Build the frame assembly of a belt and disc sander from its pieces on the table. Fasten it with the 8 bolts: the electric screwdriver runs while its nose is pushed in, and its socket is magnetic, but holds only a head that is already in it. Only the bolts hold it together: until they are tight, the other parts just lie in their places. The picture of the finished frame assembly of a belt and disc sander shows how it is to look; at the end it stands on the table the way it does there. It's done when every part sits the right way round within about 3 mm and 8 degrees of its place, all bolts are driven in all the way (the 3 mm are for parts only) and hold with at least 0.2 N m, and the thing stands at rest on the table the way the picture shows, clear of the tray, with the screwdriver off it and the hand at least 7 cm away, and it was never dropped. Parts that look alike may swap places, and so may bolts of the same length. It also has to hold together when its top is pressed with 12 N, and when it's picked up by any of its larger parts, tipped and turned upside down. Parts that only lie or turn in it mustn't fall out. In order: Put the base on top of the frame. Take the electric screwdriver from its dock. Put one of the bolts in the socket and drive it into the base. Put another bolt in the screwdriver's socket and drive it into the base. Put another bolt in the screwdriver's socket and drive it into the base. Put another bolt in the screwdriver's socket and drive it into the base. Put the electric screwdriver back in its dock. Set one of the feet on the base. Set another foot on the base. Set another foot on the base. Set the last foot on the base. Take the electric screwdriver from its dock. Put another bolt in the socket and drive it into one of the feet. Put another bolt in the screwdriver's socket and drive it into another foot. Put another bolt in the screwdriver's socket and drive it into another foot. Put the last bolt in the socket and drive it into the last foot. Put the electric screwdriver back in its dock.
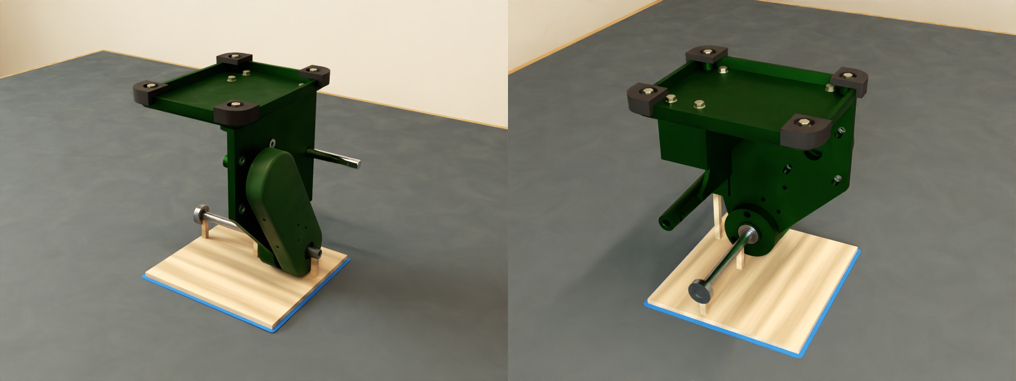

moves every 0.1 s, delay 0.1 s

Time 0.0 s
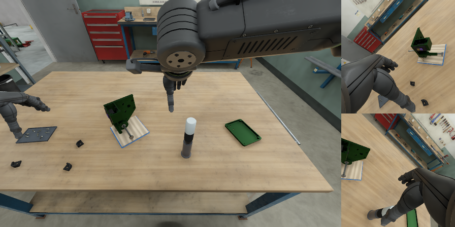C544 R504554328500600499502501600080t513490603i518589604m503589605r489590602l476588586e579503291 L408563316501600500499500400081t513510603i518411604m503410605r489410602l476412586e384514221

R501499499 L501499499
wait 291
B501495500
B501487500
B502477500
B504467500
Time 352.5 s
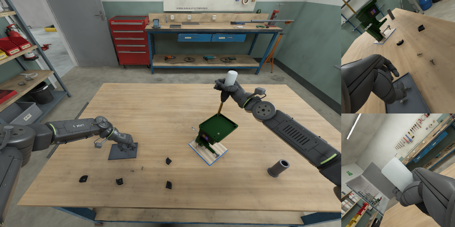C544 R544575374406498533533492594000t515545598i517547605m504536600r489541603l477554592e609586270 L441658346503599490400502491006t514474590i515448592m506464562r491466555l482467550e397571294

L496507507511506503500
Rt509528476
hold
Rr500501500l499500500
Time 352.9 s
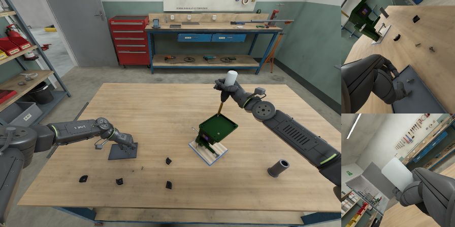C544 R544575374406498533533492594000t515545598i517547605m504536600r489541603l477555592e609586270 L440660348500600500400500496006t514474590i515448592m506464562r491466555l482467550e397572294

hold
hold
Rr500498499l501499500
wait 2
Rr500500501
Rr500501501
hold
Rr500502501
Rr500501500
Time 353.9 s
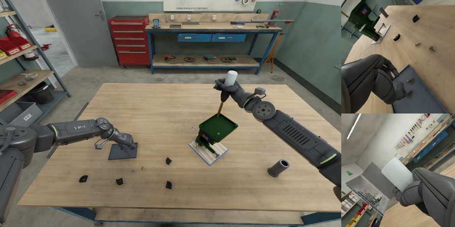C544 R544575374406498533533492594000t515545598i517547605m504536600r489542603l476555592e609586270 L440660348500600500400500496006t514474590i515448592m506464562r491466555l482467550e397572294

hold
Rr500498499
Rr500497499
hold
Rr500501500
Rr500503501
L500500498
Rr500499500 L500503496500502500500
Rr500497499 L500508493500505500500
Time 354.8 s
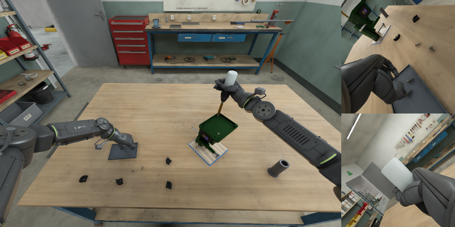C544 R544575374406498533533492594000t515545598i517547605m504536600r489544604l476555592e609586270 L440660348500600500400500497006t514474590i515448592m506464562r491466555l482467550e397572294

L500513491500507500500
Rr500500501 L500517490500508500500
Rr500502501 L500516492501506500500
Rr500503501 L500513493500504500500
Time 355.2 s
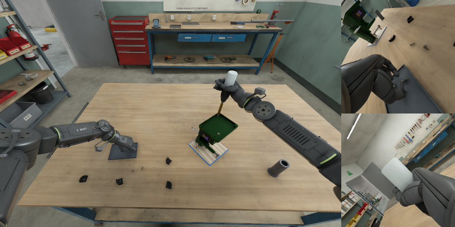C544 R544575374406498533533492594000t515545598i517547605m504536600r489542604l476555592e609586270 L440665345500600499400500504006t514474590i515448592m506464562r491466555l482467550e399576294

Rt508528476 L500508496
Rr500499500
Rr501496499
hold
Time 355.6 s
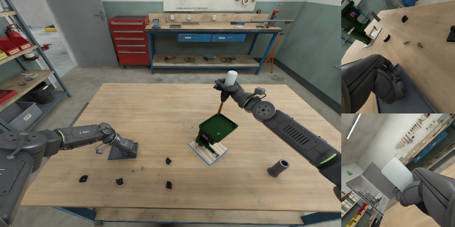C544 R544575374406498533533492594000t515545598i517547605m504536600r489544604l476555592e609586270 L440668344500600499400500507006t514474590i515448592m506464562r491466555l482467550e400577294

Rr500501500 Li499500500
Rr499503501
hold
Rr500498499 L500500499
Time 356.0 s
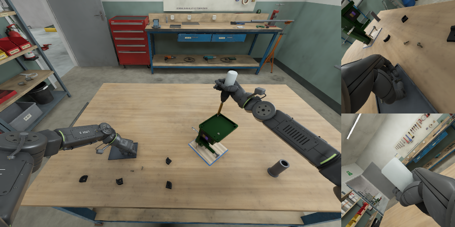C544 R544575374406498533533492594000t515545598i517547605m504536600r489544605l476555592e609586270 L440668344500600499400500507006t514474590i515448591m506464562r491466555l482467550e400577294

Li499499500
hold
Rr500499500 L499501499
Rr500501500
Lt500498500i500501501
Rr500501500 Lt500499500i500501500
Rr500498500 Lt500496499i500503499m500500498r500500499l500500499
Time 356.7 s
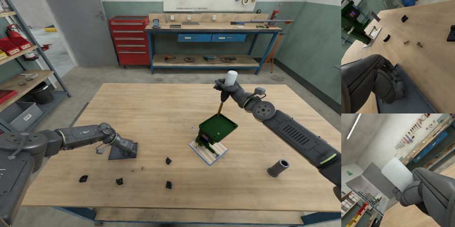C544 R544575374406498533533492594000t515545598i517547605m504536600r489543604l476555592e609586270 L440668345500600499400500507004t515473590i515448591m506464562r491466555l482467550e400578294

Lt501494498i501506498m500500497r500500497l501500498
Lt501494498
Rr500503501 Lm500500497l501500498
Rr499504501 L500500498t500496499i500503499m500500497r500500498l500500498
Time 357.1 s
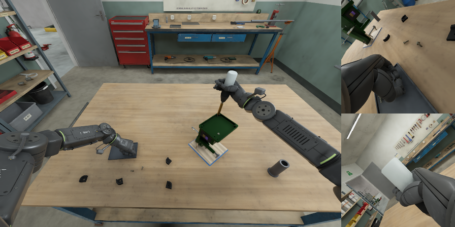C544 R544575374406498533533492594000t515545598i517547605m504536600r489543604l476555592e609586270 L440668344500600499400500507000t515467588i516454589m506464559r491466553l483467548e400578294

Rr500503501 Lt500498500i500502500r500500498
Rr501498499 Lt500499501i500501501m500500497r500500498l500500498
Rr501495498 L500501499t500499500r500499498l500499498
Lt500498500i500502501m500499499l500499499
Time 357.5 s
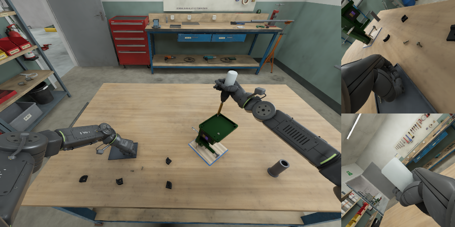C544 R544575374406498533533492594000t515545598i517547605m504536600r489543604l476555592e609586270 L440668344500600499400500507000t515467589i516454590m506463556r491466550l482467546e400578294

Rr500498500 Lt500499500i500500501
Rr500502501 L499501499i500501501
Rr499504501 L499501499t500498499i500501500
Rr499503501 Lt500497499
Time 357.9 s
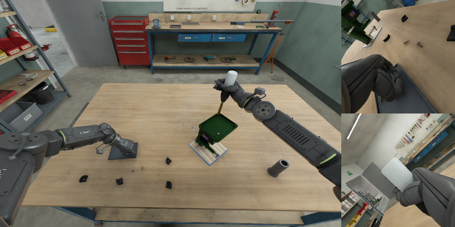C544 R544575374406498533533492594000t515545598i517547605m504536600r489544604l476555592e609586271 L440668345500600499400500507000t515467589i516455590m506463556r491465550l482466545e400578294

Rr500499500
Rr501496499 Lm500500501
Rr501497499 Li500502500
Rr500501500
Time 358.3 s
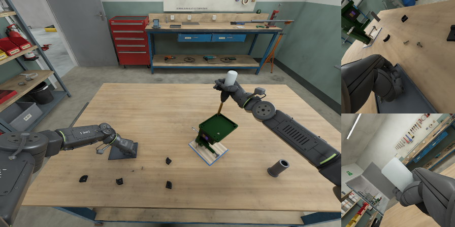C544 R544575374406498533533492594000t515545598i517547605m504536600r489543604l476555592e609586271 L440668345500600499400500507000t515467589i516455590m506463556r491465550l482466545e400578294

hold
hold
Rr500498499 Le498510494
L499500499
hold
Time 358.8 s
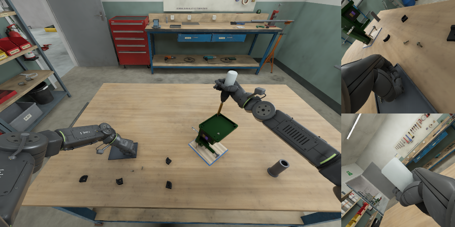C544 R544575374406498533533492594000t515545598i517547605m504536600r489544604l476555592e609586271 L440668345500600499400500507000t515467589i516455590m506463556r491465550l482466545e400580293

L499499499t501497499
Rr500500501 L499497499
L500495497
Rr500501501 L501493492501501500500i501503499
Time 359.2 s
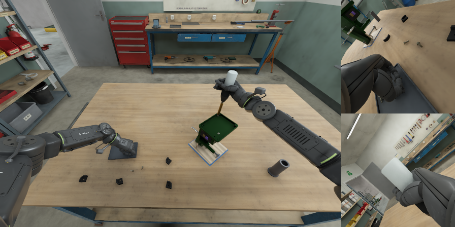C544 R544575374406498533533492594000t515545598i517547605m504536600r488543604l476555592e609586270 L440667345500600499400500507000t515466589i516454591m506463556r491465550l482466545e399579292

Rr500502501 L502491485501503500500t501496498i501504498m500500499
Rr500502500 L503492476500505500500i501505498r500499499l500499499
Rr500501500 L504494468500507500500t500495497m500500498
Rr500498499 L504497463500508500500i501505497m500500498r500499498l500499498
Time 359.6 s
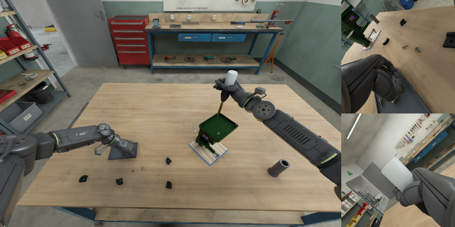C544 R544575374406498533533492594000t515545598i517547605m504536600r488545605l476555592e609586270 L441665339499600500401499510000t516466589i516455591m506463556r492465549l482466545e394576290

Rr501496498 L505498463500509499500t501494497i501506497m500500498
Rr501497499 L504499466500510499500
Rr500499500 L503500472499511499500
L502503481499510500500
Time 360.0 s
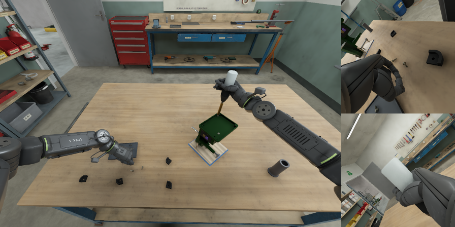C544 R544575374406498533533492594000t515545598i517547605m504536600r489543604l476555592e609586270 L442664328500600501402500521000t515466590i517455591m506463554r492464548l482465543e390574286

Rr500501500 L501507489499508500500t500496498i500504497
Rr500501500 L500509495500506500500t500499499i500501499
L500509498t500501500i500499500
Rr500498499 L499507499t500502500i500499500
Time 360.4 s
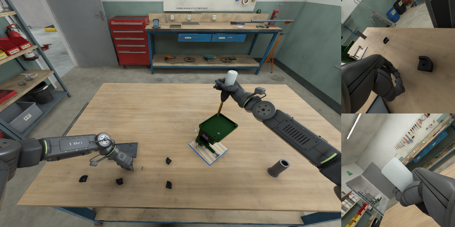C544 R544575374406498533533492594000t515545598i517547605m504536600r489544604l476555592e609586270 L443667324500600500405500530000t515467590i516455591m506463553r492464548l482465543e391576287

Lt500502500i500498500
Lt500503500i500496500
Li500495501
Rr500501501 L500502499i500495502
